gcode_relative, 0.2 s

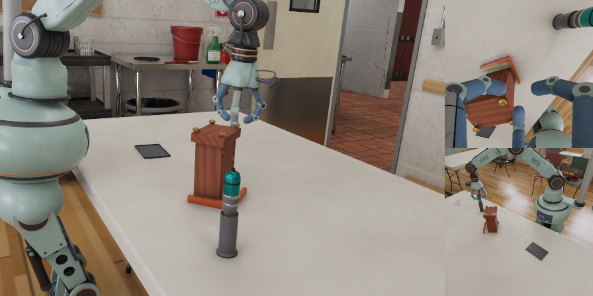R 352 -477 251, -3 5 -100, -99 15 4, 38, tips 0 -27 133, 23 13 133, -23 13 133. Base. Camera -193 -1315 494, 50 82 -29, 86 -51 6

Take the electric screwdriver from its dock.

G91 G1 X-25.0 Y-37.5 Z-0.6 A-0.3 B-0.4 C1.9 S43.1
M100 (thumb) 0.0 -2.7 0.0
M100 (index) 2.5 0.6 0.1
M100 (middle) -2.4 1.5 0.1
